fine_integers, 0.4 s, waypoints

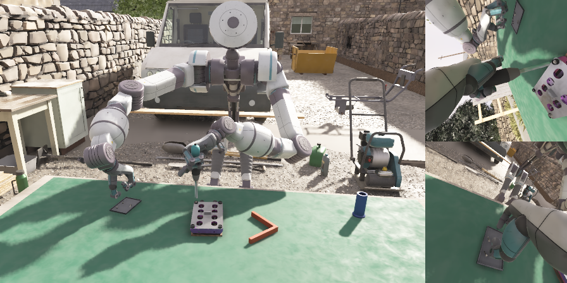R 786 -392 47, -3 1 -100, -94 33 3, 16, tips 24 33 133, 26 84 135, 9 54 93. L 852 -71 197, 90 19 -40, -22 98 -2, 0, tips 84 -119 98, 30 -39 90, 7 -40 73. Base. Camera 1922 126 689, -94 -12 -33, -13 99 0
78567,-39192,4724,18047,-25476,-451,1615,2419,3255,13303,2573,8372,13501,852,5448,9302,85233,-7116,19749,-2320,19719,1190,0,8402,-11862,9750,3040,-3874,9000,728,-4035,7285,0,0,0

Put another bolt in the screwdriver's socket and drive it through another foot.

78512,-39393,4031,17992,-25517,-451,905,2419,3755,13303,2573,7872,13501,852,5449,9313,85224,-7111,19843,-2336,19786,1183,0,8294,-11830,9779,3110,-3876,8250,720,-4518,7103,4,2,-2
